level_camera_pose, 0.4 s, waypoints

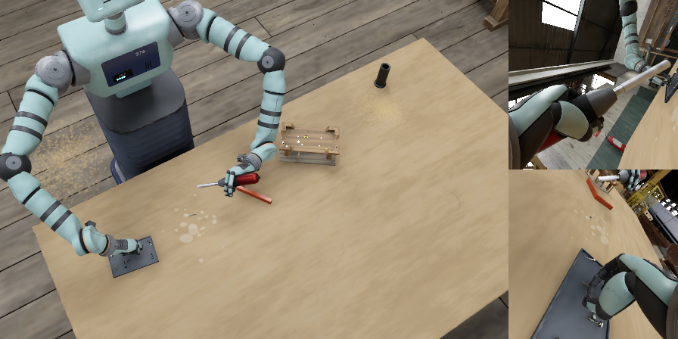R -393 1481 581, 0 100 -1, 98 0 20, 0, tips 15 34 89, 16 45 91, 5 37 56. L -82 1367 738, -32 47 -82, 49 83 28, 0, tips 12 -35 102, 17 -40 103, 4 -35 101. Base. Camera 1492, 0 86 52, 100 0 0
R402870395500600499598500520000t500500500i500500500m500500500 L480842435468547418549583528000t500500500i500500500m500500500 B500500500

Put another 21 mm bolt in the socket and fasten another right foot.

R402867395t501505498i501495498m500500498 L478843433469548418548582530000t502480491i498522486m501503498
